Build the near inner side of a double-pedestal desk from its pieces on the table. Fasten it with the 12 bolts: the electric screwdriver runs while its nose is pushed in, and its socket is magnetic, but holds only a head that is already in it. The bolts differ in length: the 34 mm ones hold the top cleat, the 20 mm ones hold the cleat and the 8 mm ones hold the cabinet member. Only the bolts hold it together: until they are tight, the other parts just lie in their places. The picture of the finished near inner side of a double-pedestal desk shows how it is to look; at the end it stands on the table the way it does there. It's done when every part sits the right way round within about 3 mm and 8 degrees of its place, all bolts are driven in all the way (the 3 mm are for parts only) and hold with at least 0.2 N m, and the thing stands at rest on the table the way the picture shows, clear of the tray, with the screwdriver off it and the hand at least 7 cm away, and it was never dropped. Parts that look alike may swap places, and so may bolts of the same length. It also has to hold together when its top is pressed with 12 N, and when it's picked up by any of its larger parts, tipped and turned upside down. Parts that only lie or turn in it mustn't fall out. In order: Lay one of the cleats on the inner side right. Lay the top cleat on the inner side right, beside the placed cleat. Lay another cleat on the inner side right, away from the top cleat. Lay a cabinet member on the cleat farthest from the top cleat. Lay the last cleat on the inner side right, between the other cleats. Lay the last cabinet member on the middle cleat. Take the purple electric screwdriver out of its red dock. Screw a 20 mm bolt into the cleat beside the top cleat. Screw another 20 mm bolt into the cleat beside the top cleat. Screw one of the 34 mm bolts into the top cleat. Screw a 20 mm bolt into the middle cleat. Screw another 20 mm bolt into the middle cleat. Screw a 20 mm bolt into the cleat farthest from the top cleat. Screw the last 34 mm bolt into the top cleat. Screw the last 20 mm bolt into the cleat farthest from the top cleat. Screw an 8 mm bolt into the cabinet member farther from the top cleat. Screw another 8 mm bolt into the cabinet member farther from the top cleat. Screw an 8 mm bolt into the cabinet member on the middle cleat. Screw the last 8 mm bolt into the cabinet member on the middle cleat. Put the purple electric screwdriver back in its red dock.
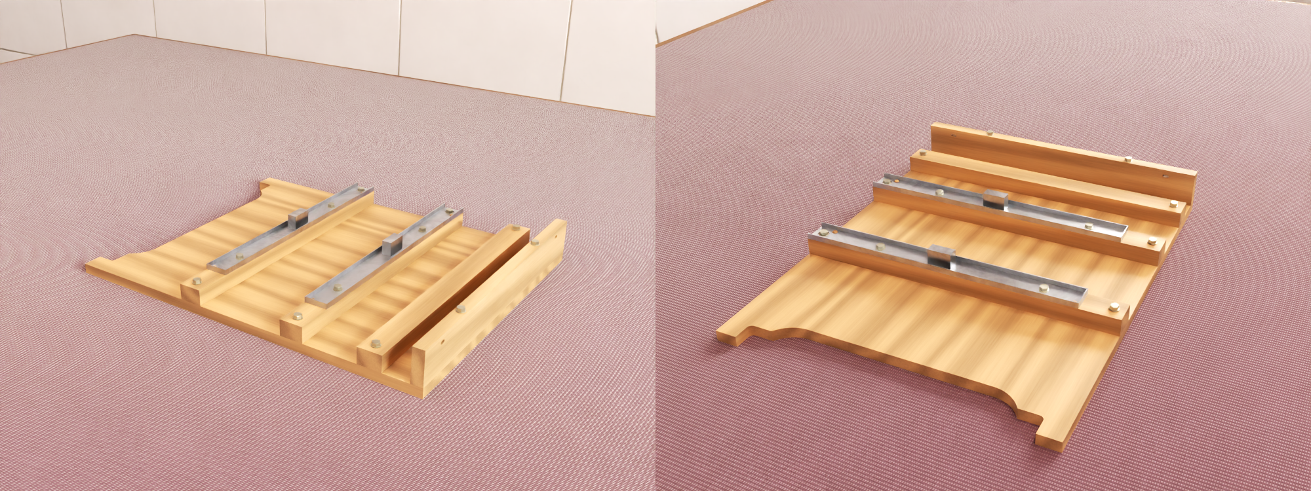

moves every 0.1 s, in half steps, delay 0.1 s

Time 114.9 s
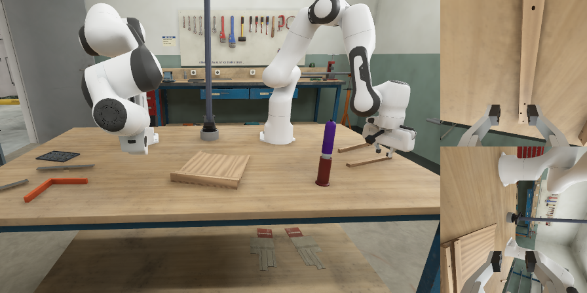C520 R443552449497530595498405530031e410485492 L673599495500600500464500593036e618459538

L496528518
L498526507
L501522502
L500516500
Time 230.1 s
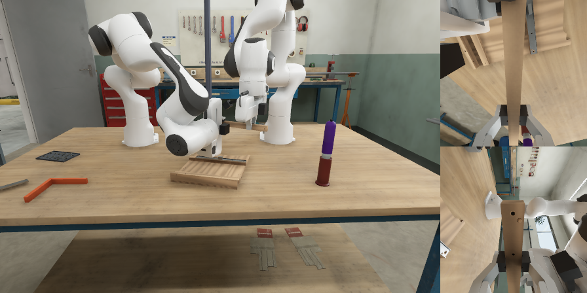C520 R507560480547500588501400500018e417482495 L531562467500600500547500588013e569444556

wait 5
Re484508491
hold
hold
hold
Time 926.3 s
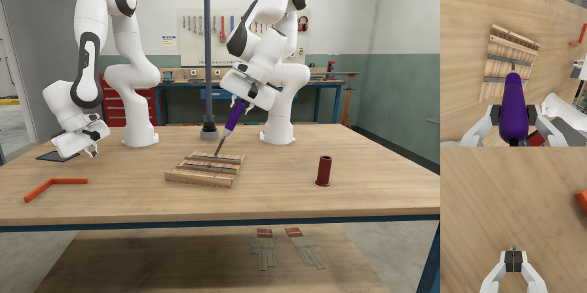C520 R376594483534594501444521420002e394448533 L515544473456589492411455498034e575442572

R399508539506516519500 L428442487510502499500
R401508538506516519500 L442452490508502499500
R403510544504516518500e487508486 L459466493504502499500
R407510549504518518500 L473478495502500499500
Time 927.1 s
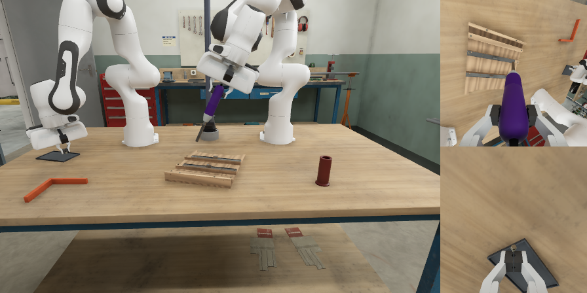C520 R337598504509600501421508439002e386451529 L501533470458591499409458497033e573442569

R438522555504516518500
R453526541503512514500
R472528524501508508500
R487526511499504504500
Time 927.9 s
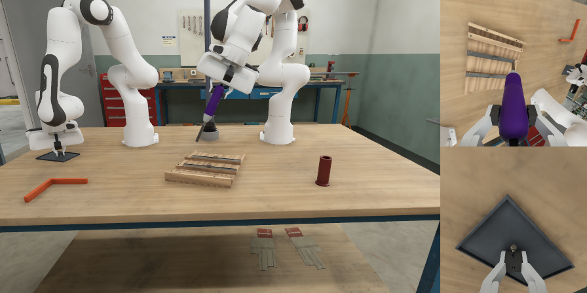C520 R326606513499600502415500447016e377458521 L501533470458591499409458497033e573442569

R501502502
hold
R500500500
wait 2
R500498500
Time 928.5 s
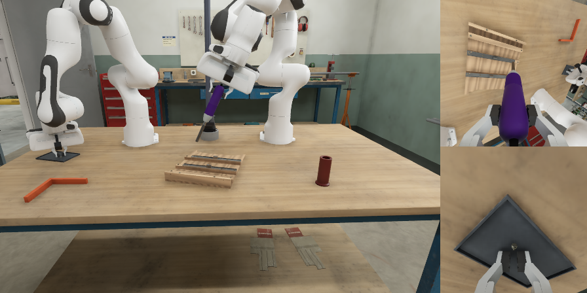C520 R326606514499600502415500447009e377458520 L501533470458591499409458497033e573442569

R500492500
R501486502
R501480502
R500480500
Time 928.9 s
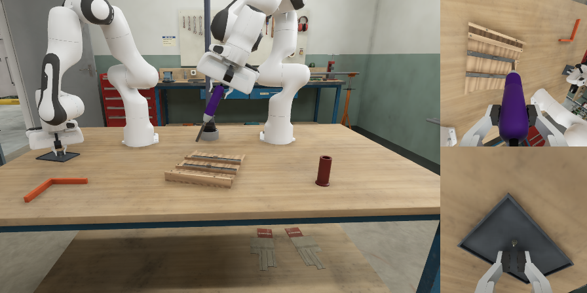C520 R327604514499600502415500447009e379456522 L501533470458591499409458497033e573442569

R499482498
R500488500
hold
hold
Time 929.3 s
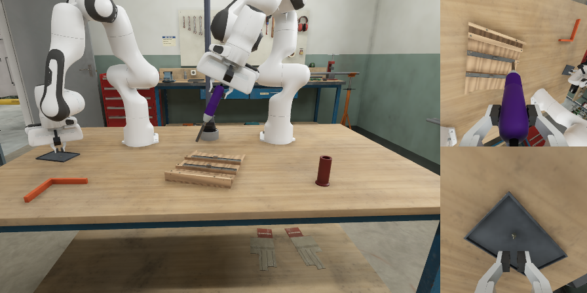C520 R326601514499600502415500447009e381454525 L501533470458591499409458497033e573442569

R502500499
hold
hold
hold
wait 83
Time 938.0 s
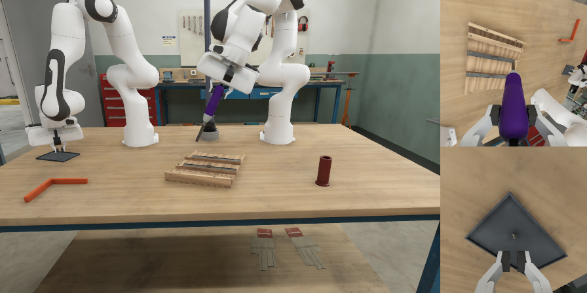C520 R327601514499600502415500447009e381454525 L501533470458591499409458497033e573442569

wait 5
R500502500
R499506498500502500500
R501510496500504500500
R501514497500506500500
R501516497500506500500
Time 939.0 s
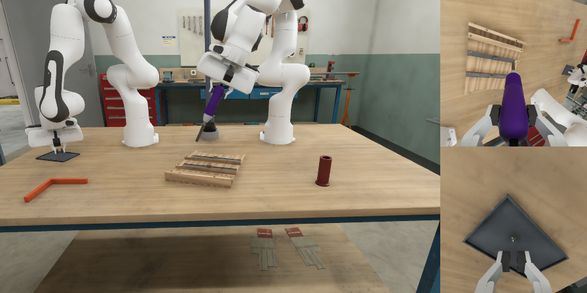C520 R327603513499600502414500449009e380456523 L501533470458591499409458497033e573442569

R501516497500506500500
R501514497
R500512500
R500508500
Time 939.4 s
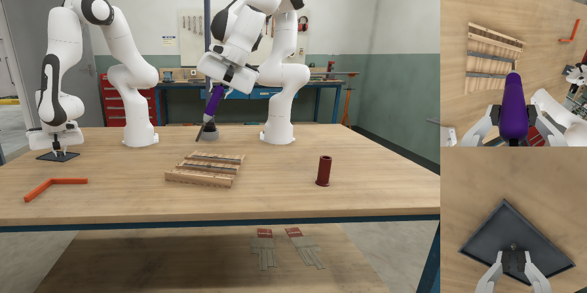C520 R327606513499600502413500451009e378458521 L501533470458591499409458497033e573442569

R500506500500500500503
R499502498500500500503
R500500500500500500497
R500500500
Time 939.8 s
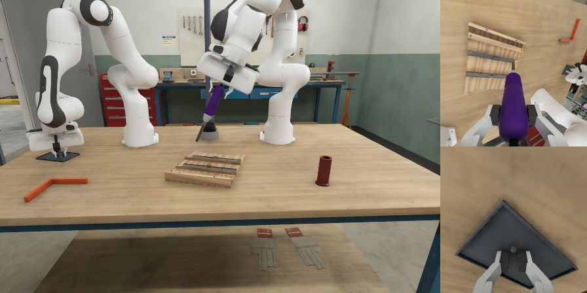C520 R327606513499600502413500452011e377459520 L501533470458591499409458497033e573442569

hold
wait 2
R501500497
hold
R501500497
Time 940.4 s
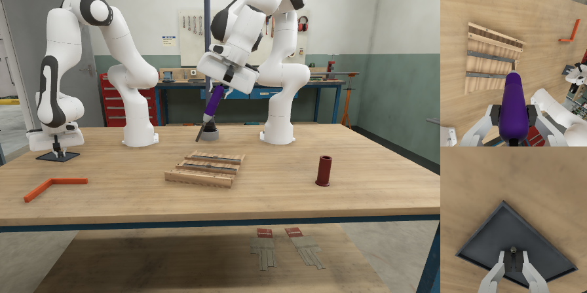C520 R327607512499600502413499451004e377459519 L501533470458591499409458497033e573442569

R502500499500500500495
hold
hold
hold
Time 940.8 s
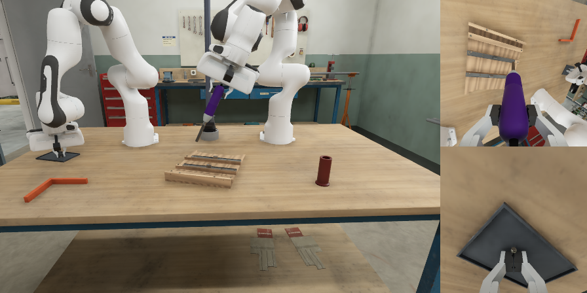C520 R327606512498600502413499451002e377459520 L501533470458591499409458497033e573442569

hold
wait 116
R500498500
R500494500
R502488499
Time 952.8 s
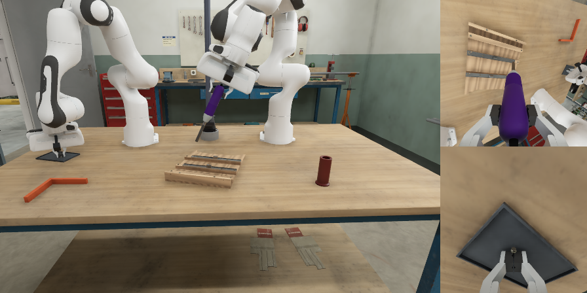C520 R327606512499600502413500451002e377459520 L501533470458591499409458497033e573442569

R503478497
R511470490499498498500
R525466479498492494500
R543468466497488491500
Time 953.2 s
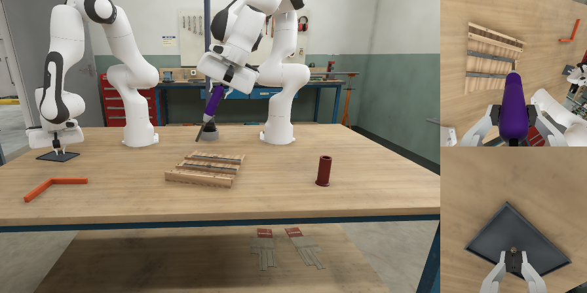C520 R328602511499600501413500451002e381455523 L501533470458591499409458497033e573442569

R562472453496484489500
R578476444495480485500
R585482439492478484500
R587484441492478482500
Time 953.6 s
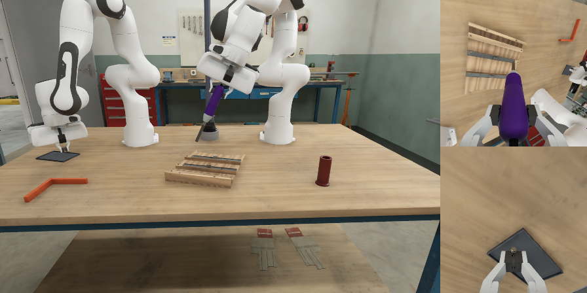C520 R340596502507600499419505442002e388450531 L501533470458591499409458497033e573442569

R591488444492478482500
R594490447492480482500
R597492450492480482500
R597492450492480482500
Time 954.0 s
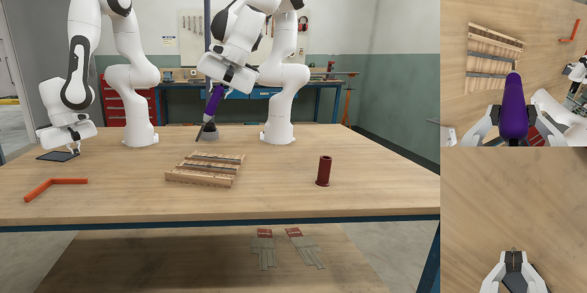C520 R362594489521598495431511428002e393447536 L501533470458591499409458497033e573442569

R596492452490478482500
R597492456490480482500
R598490460492480482500
R602490463492480482500
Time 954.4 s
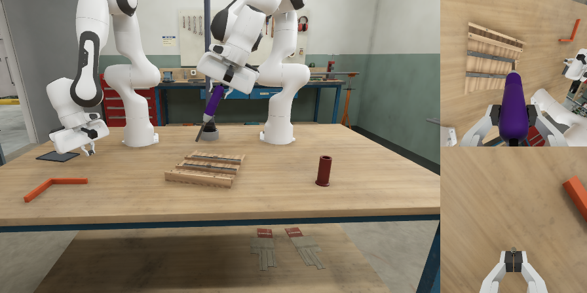C520 R380592481532595493443514419002e396447535 L501533470458591499409458497033e573442569

R602490465489482480500
R601490468489482480500
R600490472491482480500
R599490475492482482500
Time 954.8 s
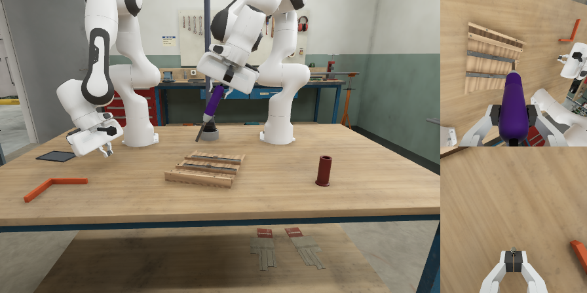C520 R401590474545589493457515411002e400447535 L501533470458591499409458497033e573442569

R602488478490482482500
R605486479489482480500
R606488483489482480500
R606490487491484480500
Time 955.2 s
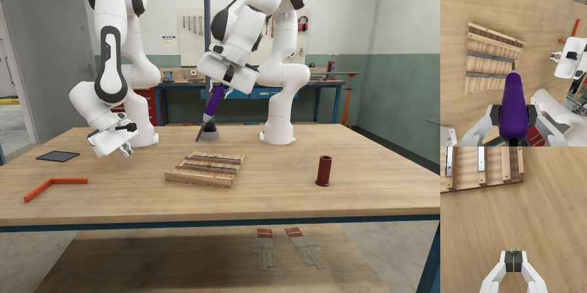C520 R425588469558581494473513405002e406448532 L501533470458591499409458497033e573442569

R606490494491484480500
R606492495489484480500
R607496497489484480500
R608498501491484480500
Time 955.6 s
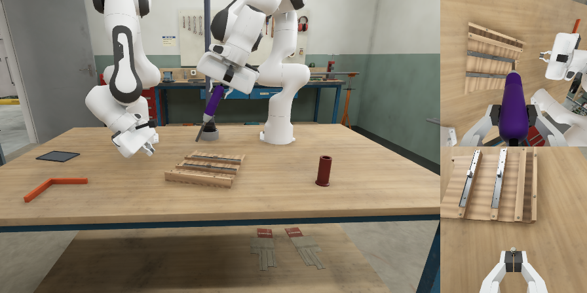C520 R447586467569572497486509401002e411450529 L501533470458591499409458497033e573442569

R604496502490484478500
R599492504489484480500
R589490506490488482500
R572488507493490486500
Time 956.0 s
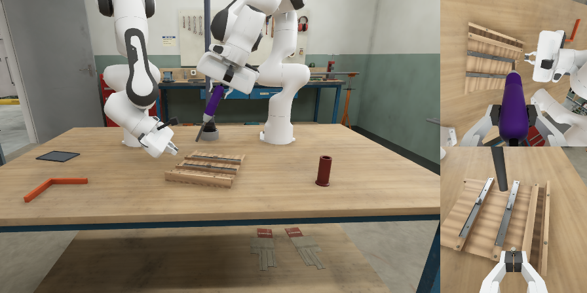C520 R466585468577563501498504400002e415452526 L501533470458591499409458497033e573442569

R548492505496494489500
R528494501497496492500
hold
hold
